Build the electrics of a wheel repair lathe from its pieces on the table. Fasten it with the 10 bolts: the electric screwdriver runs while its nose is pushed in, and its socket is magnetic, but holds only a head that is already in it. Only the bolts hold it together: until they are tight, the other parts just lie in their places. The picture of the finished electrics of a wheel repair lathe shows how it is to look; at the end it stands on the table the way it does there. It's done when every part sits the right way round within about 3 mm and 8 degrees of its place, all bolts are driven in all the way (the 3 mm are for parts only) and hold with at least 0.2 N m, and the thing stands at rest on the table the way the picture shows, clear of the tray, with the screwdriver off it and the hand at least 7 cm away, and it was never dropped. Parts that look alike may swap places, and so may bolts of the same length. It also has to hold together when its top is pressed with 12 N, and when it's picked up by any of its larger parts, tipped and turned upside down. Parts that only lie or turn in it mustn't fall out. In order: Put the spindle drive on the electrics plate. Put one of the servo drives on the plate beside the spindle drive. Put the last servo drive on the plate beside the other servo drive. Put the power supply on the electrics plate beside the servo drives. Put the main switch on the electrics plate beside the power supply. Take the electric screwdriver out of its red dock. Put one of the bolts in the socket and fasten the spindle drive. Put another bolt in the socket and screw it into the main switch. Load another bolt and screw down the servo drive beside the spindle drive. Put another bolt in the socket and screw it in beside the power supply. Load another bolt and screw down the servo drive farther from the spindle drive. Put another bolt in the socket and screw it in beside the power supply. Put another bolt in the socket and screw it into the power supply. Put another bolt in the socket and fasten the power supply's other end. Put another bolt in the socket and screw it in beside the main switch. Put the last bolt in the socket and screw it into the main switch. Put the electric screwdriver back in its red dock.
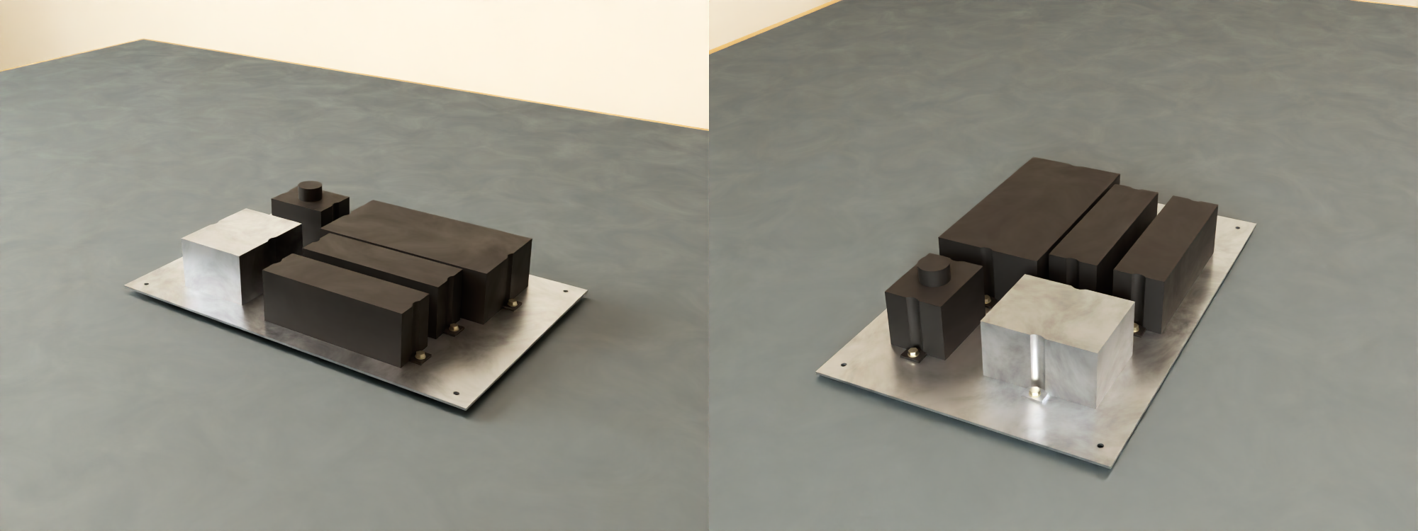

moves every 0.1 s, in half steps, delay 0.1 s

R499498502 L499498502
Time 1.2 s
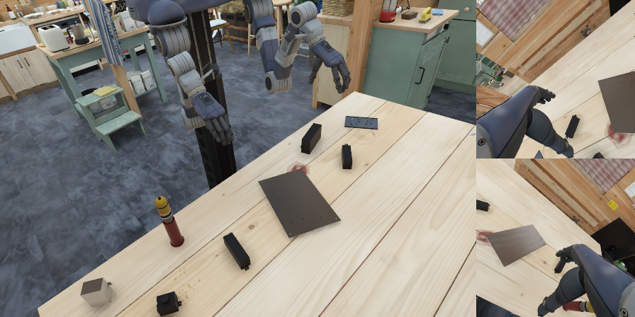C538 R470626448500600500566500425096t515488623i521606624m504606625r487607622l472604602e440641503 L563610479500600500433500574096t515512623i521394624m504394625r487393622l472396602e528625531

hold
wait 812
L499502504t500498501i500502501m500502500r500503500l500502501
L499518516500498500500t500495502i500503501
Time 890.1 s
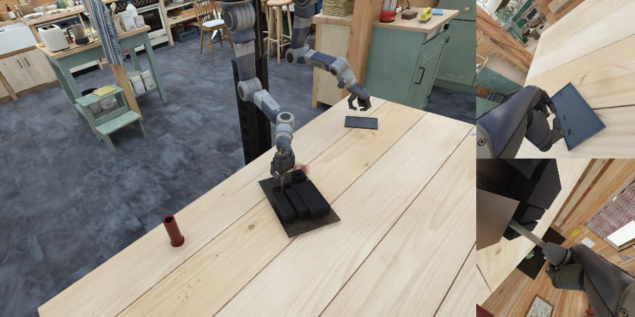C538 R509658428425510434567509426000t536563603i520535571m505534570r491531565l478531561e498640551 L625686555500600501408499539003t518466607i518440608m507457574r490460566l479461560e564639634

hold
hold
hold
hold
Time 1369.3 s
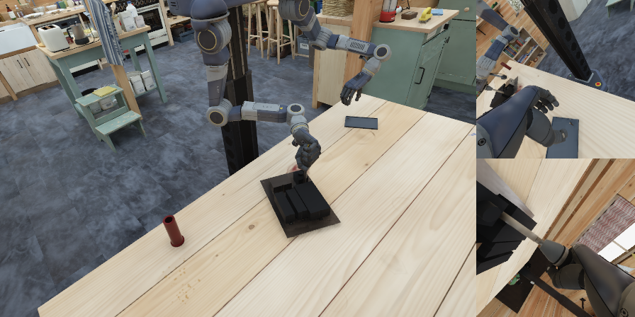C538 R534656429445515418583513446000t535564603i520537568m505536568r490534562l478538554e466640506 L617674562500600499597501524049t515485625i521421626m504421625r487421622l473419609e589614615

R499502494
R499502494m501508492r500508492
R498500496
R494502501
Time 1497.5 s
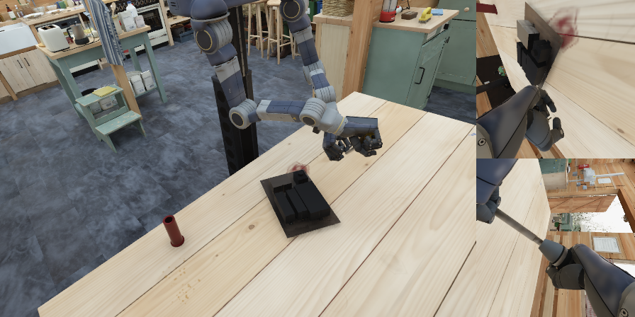C538 R589647422534564431593485533000t535564603i520536569m505536568r491533562l477537554e490637493 L583674460569558456572456554004t518466606i518439608m506456575r490460566l479461560e573637570

hold
hold
hold
hold
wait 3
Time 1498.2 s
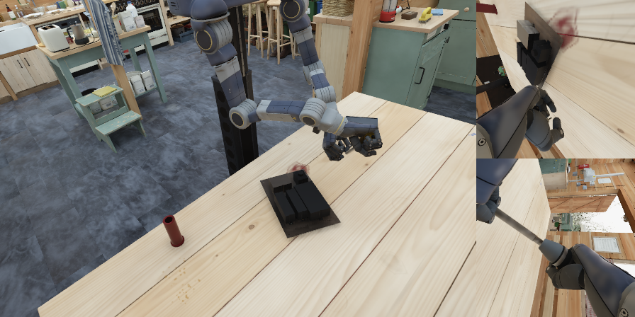C538 R589647422534564431593485533000t535564603i520537569m505536568r491533562l477537554e490637493 L583674460569558456572456554004t518466606i518439608m506456575r490460566l479461560e573637570

hold
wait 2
Rm500508492r500509493
hold
hold
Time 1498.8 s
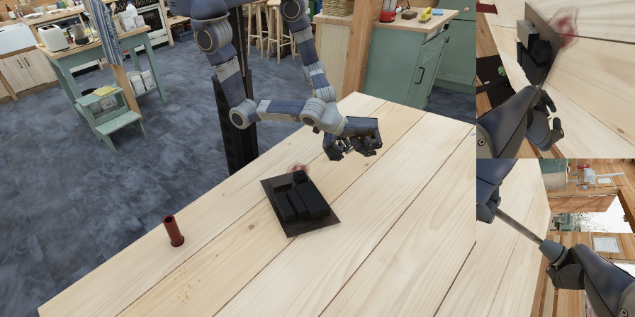C538 R589647422534564431593485533000t535564603i520537569m506536568r491534562l477538554e490637493 L583674460569558456572456554004t518466606i518439608m506456575r490460566l479461560e573637570

hold
Rr499508492
hold
hold
Rl501500500
Rm500508491
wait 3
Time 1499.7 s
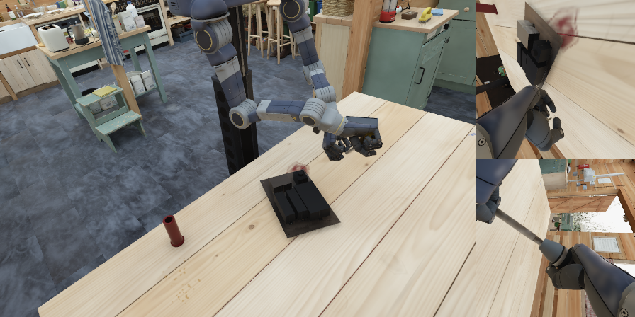C538 R589647422534564431593485533000t535564603i520537569m506536568r491533562l477537555e490637493 L583674460569558456572456554004t518466606i518439608m506456575r490460566l479461560e573637570

hold
hold
Rr499508492
Rm499508491
hold
Rl502501499
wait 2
Rm500508491
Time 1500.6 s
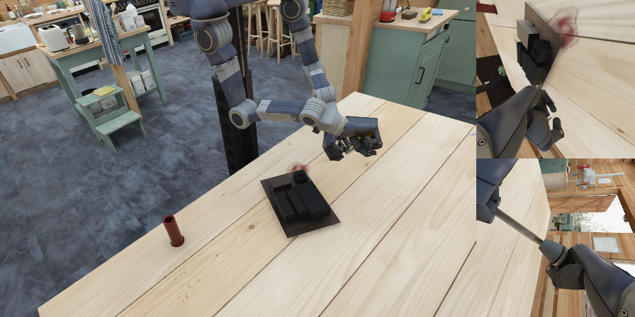C538 R589647422534564431593485533000t535564603i520537569m505536568r491533562l478537554e490637493 L583674460569558456572456554004t518466606i518439608m506456575r490460566l479461560e573637570

Rl501501500
hold
hold
hold
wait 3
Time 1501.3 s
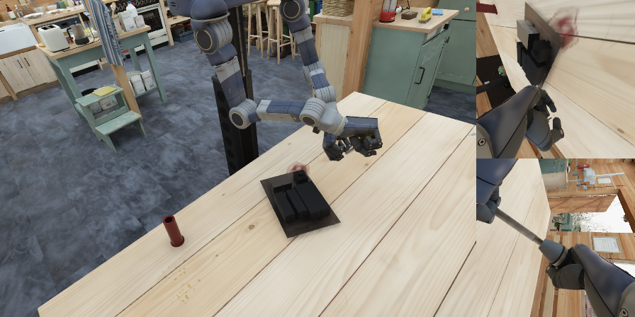C538 R589647422534564431593485533000t535564603i520537569m505536568r491533562l477538554e490637493 L583674460569558456572456554004t518466606i518439608m506456575r490460566l479461560e573637570

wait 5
Rl502500500
hold
hold
hold
hold
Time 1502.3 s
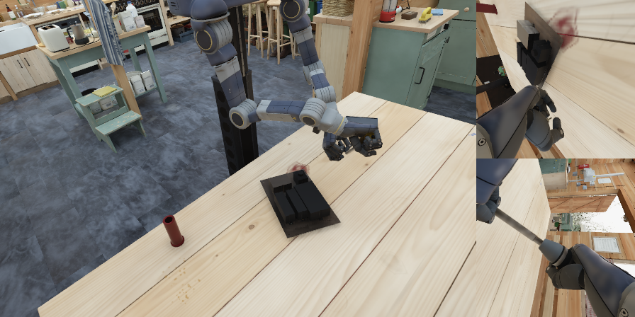C538 R589647422534564431593485533000t535564603i520537569m505536568r491533562l477537555e490637493 L583674460569558456572456554004t518466606i518439608m506456575r490460566l479461560e573637570

hold
hold
Rl501501500
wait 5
Rm500508491
hold
Rr498508492
hold
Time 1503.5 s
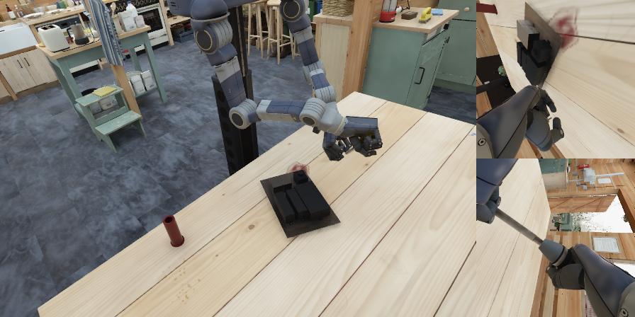C538 R589647422534564431593485533000t535564603i520537569m506536568r490533562l477537555e490637493 L583674460569558456572456554004t518466606i518439608m506456575r490460566l479461560e573637570

hold
Rr499508492
Rl502501499
hold
Rr500508492
hold
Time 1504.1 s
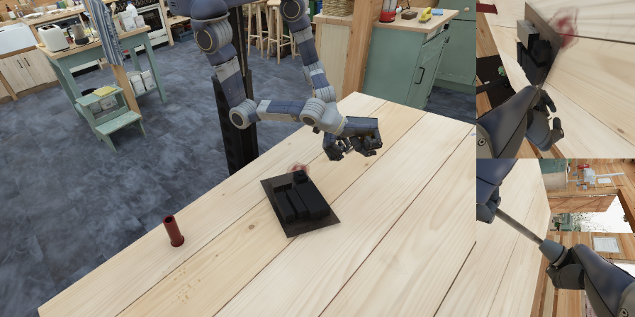C538 R589647422534564431593485533000t535564603i520537569m506536568r490533562l477538554e490637493 L583674460569558456572456554004t518466606i518439608m506456575r490460566l479461560e573637570

Rl501501500
Rr501508492
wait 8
Rl502500500
hold
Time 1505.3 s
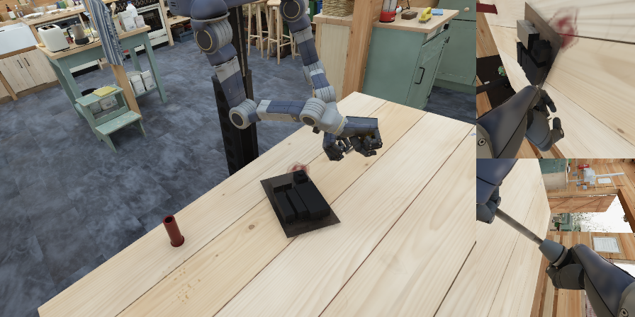C538 R589647422534564431593485533000t535564603i520537569m506536568r491533562l477537554e490637493 L583674460569558456572456554004t518466606i518439608m506456575r490460566l479461560e573637570

Rr499508492
hold
hold
hold
Rl501501500
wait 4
Rm499508491
hold
hold
R497494501 L498498503500498500500t500502500i500499500
R495476490 L498488518499496504500
R492458480500502500500 L500474533498492506500t500504500i500497500
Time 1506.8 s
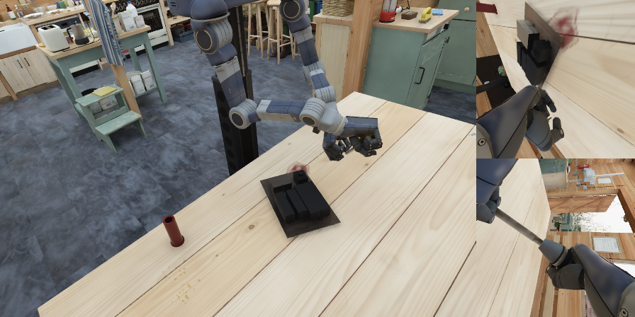C538 R589646421534564431593485533000t535564603i520537569m505536568r491533562l477537555e491637492 L583674461569559457571457555005t518467606i518439608m506456575r490460566l479461560e572637571

R472464496492510502500m500508491 L505474537498482511500t500508501i499492500
R454480520483518503500 L511480531496474517500t500503500i499497499
R439494539476524504500 L519482529494470520500t499509500i499491499
R429500547473526504500 L524480533494470520500t499503500i499497500
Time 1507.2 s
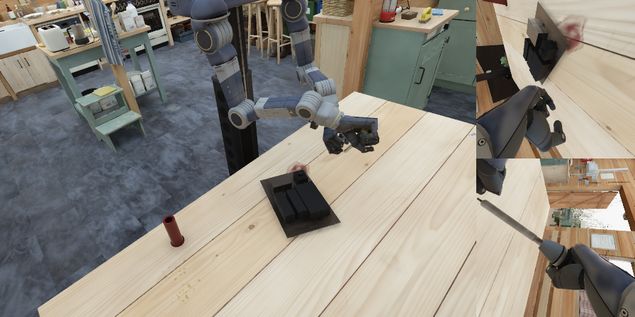C538 R582640421527557423596489525000t535564603i520537569m505536568r491533562l477537555e484639498 L585669468568565466567466566013t518473607i517433608m506456575r490460566l479461560e563639576

R426502552472526506500 L526480534495470518500t498511502i499490500
R426500552471526505500 L527480535495468518500t499504502i499497501
R427502550472526503500 L527480535495468518500t498510504i498490505
R428504548472526503500 L527478535495470518500t499505504i499493508
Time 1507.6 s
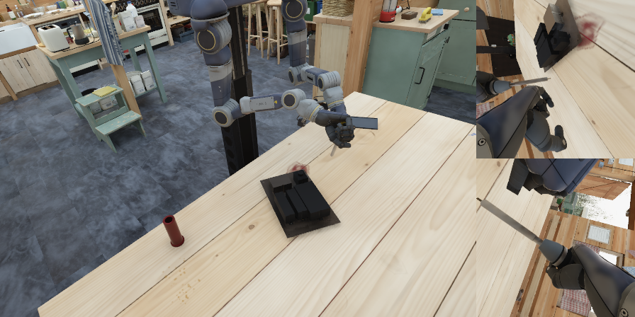C538 R565640431509539408600496508000t535564603i520537569m505536568r491533562l477537555e465640507 L591666476564574478553478582027t516482608i516425608m506456575r490460566l479461560e555640578

R425504549472526503500 L529480536493470517500t499507506i499491509
R424504551472528503500 L531482537492470519500t500505506i500494508
R426504552472528506500 L527480535494470520500t500507509i500491509
R428502551472526506500 L526476534495470518500t500508508i500493505
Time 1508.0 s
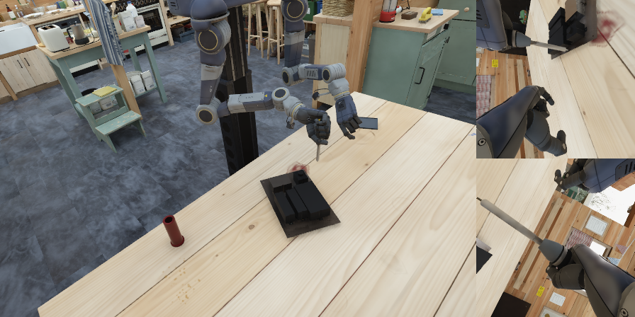C538 R548640442490519402599498489000t535564603i520537569m505536568r490533562l477537555e451637508 L597662484556582488536489593041t515491616i515413620m506456575r490460566l479461560e550640578

R435500544475524502500 L529476536495470518500t501509507i500493504
R445500536480522501500 L528478537494470520500t502514503i500489501
R458502528484516502500 L530478539494470520500t501514500i501488499
R466502519489512502500 L531478537495470518500t500509499
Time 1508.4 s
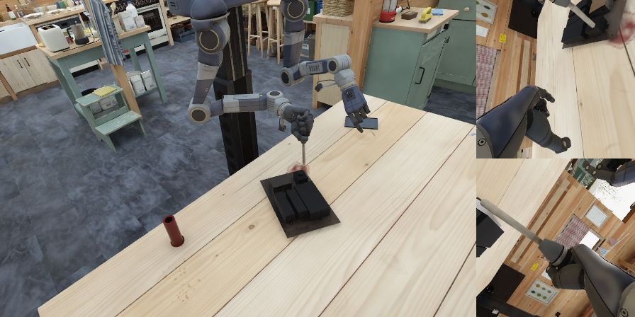C538 R535639450474501403597496474000t535564603i520537569m505536568r490533562l477537555e445636507 L603657492545589496515497599062t516505624i515399625m506456575r490460566l479461560e549640578

R478500512493510503500 L531480537495470518500t499505499
R486500507496506502500 L529480536494470520500
R491500506497504501500 L529478536494470520500
Re501500491 L531478537495470518500
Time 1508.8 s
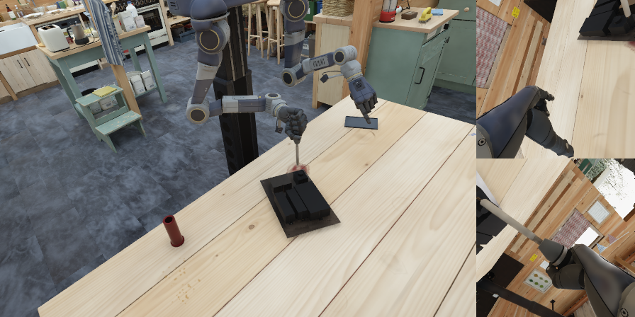C538 R531639452469496405595496470000t535564603i520537569m505536568r490533562l477537555e444635507 L609653499532595501492502600070t515512623i516398625m506456575r490460566l479461560e553640578

R496498502 L528478537495470518500
L528480537495470518500
Rr501509493 L528480537494470520500e532498509
L528478537494472520500
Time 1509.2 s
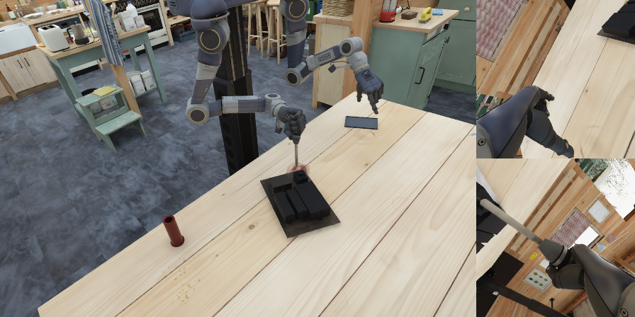C538 R530640453469495405595496469000t535564603i520537569m505536568r490533562l477537555e444635506 L615649507517598503469503595070t515512623i516398625m506456575r490460566l479461560e558640579

L526482534496474517500
L520486528497478512500
L515488522498484511500
Rl501501499 L509490515497490508500
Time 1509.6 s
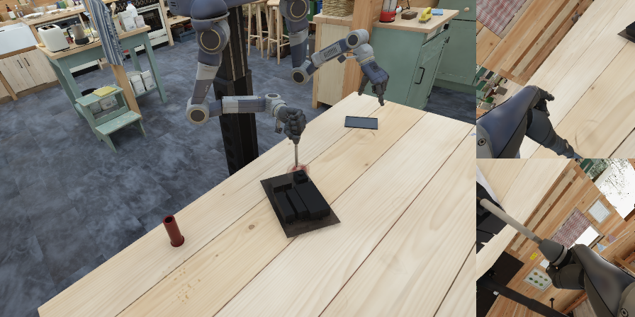C538 R530640453469495405595496469000t535564603i520537569m505536568r491533562l477537555e444635506 L619646513506600501453501588070t515512623i516398625m506456575r490460566l479461560e562639580

L505494510498492506500
L505496508
L504498505499498502500
L502498504500498500500
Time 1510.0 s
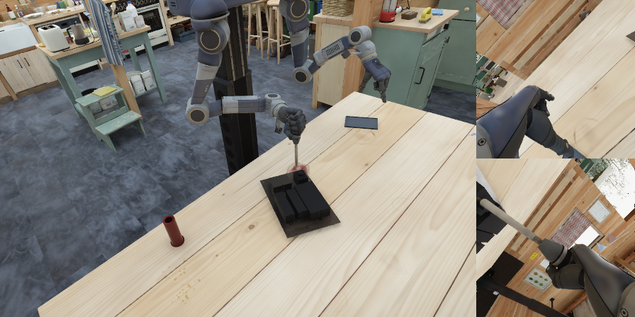C538 R530640453469495405595496469000t535564603i520537569m505536568r491533562l477538554e444635506 L621644516501600500448500585070t515512623i516398625m506456575r490460566l479461560e564639580

R499498502499500497500 L499498502500498500500
hold
hold
Rl502500500
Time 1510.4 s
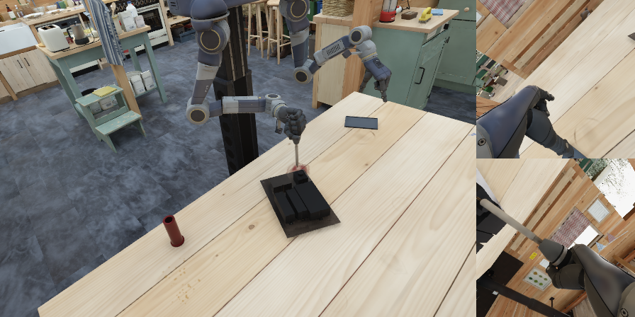C538 R530639453469495405595495469000t535564603i520537569m505536568r491533562l477538554e444635506 L622644516501600500447500585070t515512623i516398625m506456575r490460566l479461560e564639580

hold
hold
hold
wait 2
Rl501501500
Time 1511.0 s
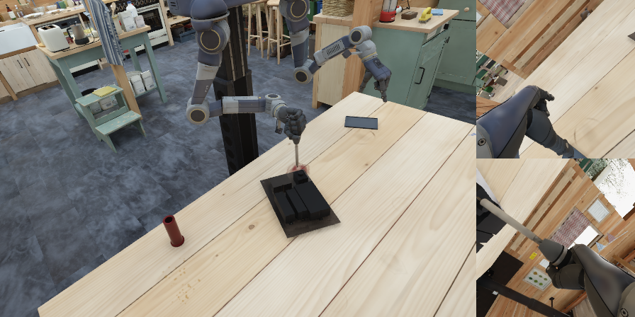C538 R530639453469495405595495469000t535564603i520537569m505536568r491533562l478537554e444635506 L622644516501600500447500585070t515512623i516398625m506456575r490460566l479461560e564639580

hold
Rm500508492
hold
hold
hold
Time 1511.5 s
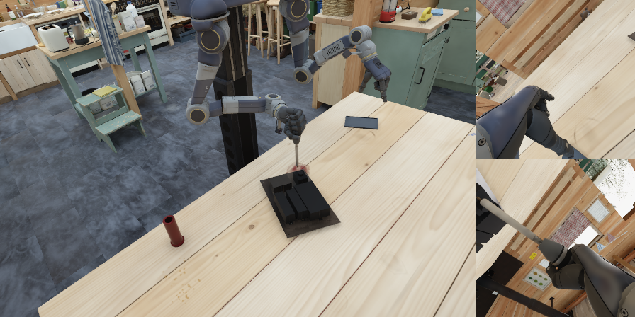C538 R530639453469495405595495469000t535564603i520537569m506536568r491533562l478537555e444635506 L622644516501600500447500585070t515512623i516398625m506456575r490460566l479461560e564639580

hold
hold
hold
hold
Rm499508491r500508492
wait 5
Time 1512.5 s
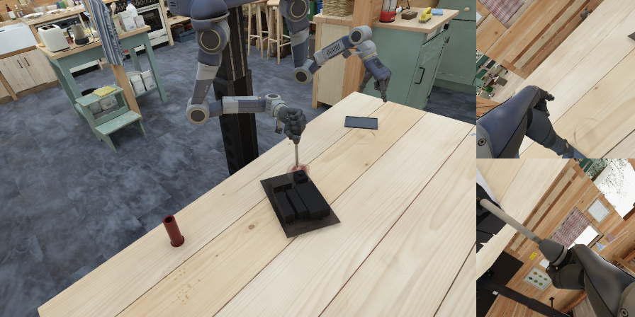C538 R530639453469495405595495469000t535564603i520537569m505536568r491533562l478537555e444635506 L622644516501600500447500585070t515512623i516398625m506456575r490460566l479461560e564639580

hold
hold
Rm500508491
hold
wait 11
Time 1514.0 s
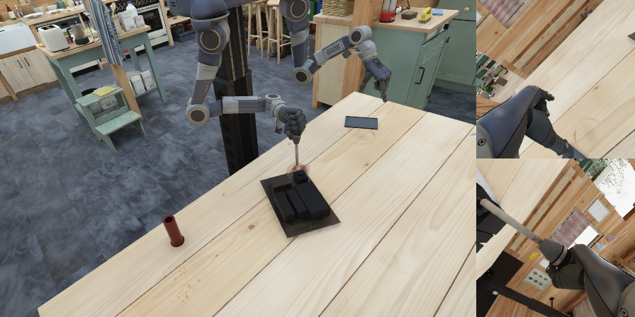C538 R530639453469495405595495469000t535564603i520537569m506536568r491533562l478537555e444635506 L622644516501600500447500585070t515512623i516398625m506456575r490460566l479461560e564639580

hold
hold
hold
hold
hold
Rr500509493l501501499
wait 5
Ri500508489
hold
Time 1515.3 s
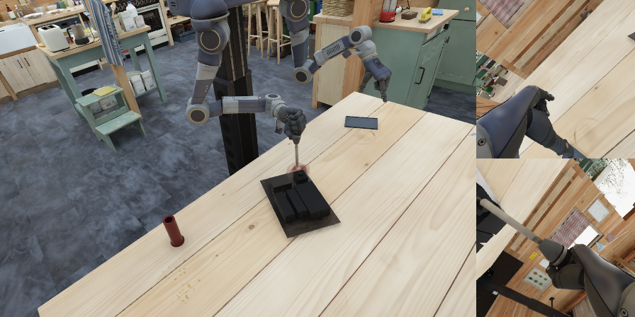C538 R530639453469495405595495469000t535564603i520537569m506536568r491533562l477538554e444635506 L622644516501600500447500585070t515512623i516398625m506456575r490460566l479461560e564639580

hold
Rl502501500
hold
hold
Rl501500500
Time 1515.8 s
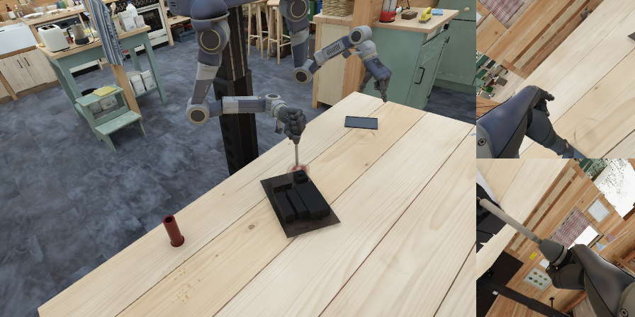C538 R530639453469495405595495469000t535564603i520537569m506536568r491533562l477537554e444635506 L622644516501600500447500585070t515512623i516398625m506456575r490460566l479461560e564639580

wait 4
Rr501508492
hold
Rm499508491
Ri501507489
hold
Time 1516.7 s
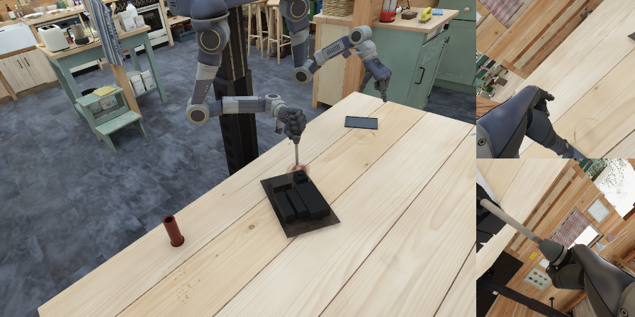C538 R530639453469495405595495469000t535564603i520537569m505536568r491533562l477537554e444635506 L622644516501600500447500585070t515512623i516398625m506456575r490460566l479461560e564639580

hold
hold
hold
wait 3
Rm500508491
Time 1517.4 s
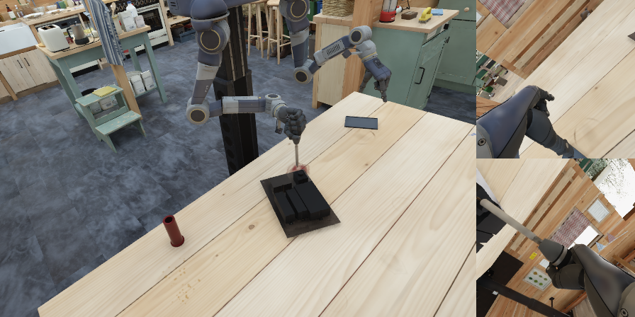C538 R530639453469495405595495469000t535564603i520537569m506536568r491533562l478537554e444635506 L622644516501600500447500585070t515512623i516398625m506456575r490460566l479461560e564639580

hold
Rr500509493
hold
Rl502501500
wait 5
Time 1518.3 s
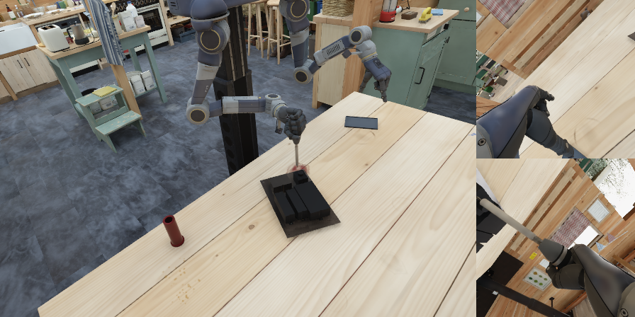C538 R530639453469495405595495469000t535564603i520537569m506536568r491533562l478537554e444635506 L622644516501600500447500585070t515512623i516398625m506456575r490460566l479461560e564639580

R499510502
R499524502500500500500
R498528499
R498528496
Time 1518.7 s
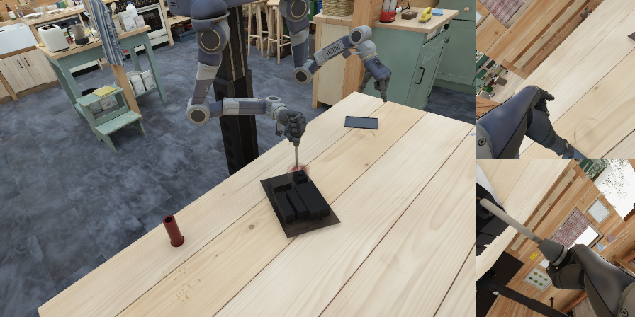C538 R530644453469494405595495469000t535564603i520537569m506536568r491533562l478537554e445636506 L622644516501600500447500585070t515512623i516398625m506456575r490460566l479461560e564639580

R499526497
R499526497
R501522496
R501514491
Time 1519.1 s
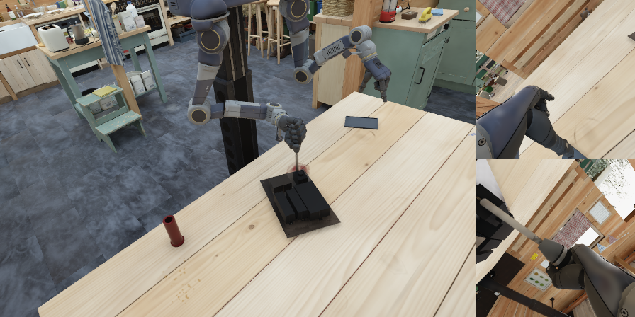C538 R531650452469494405595495469000t535564603i520537569m506536568r491533562l478537554e446636506 L622644516501600500447500585070t515512623i516398625m506456575r490460566l479461560e564639580

R500508493
R499508497r500508492
R497508501l501501500
R497506501 L499498502
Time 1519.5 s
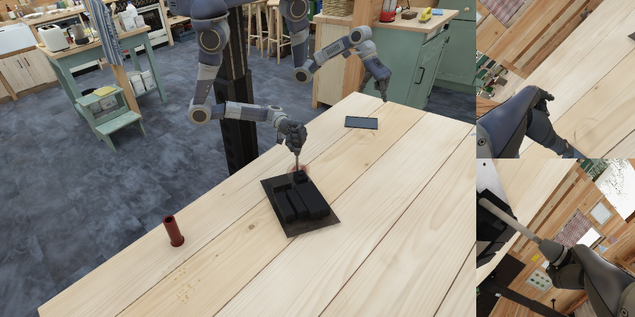C538 R531652451469495405595495469000t535564603i520537569m505536568r490534562l478538555e446636506 L622644516501600500447500585070t515512623i516398625m506456575r490460566l479461560e564639580

R498506503
R496504507i500508489
R496504509
R497502508
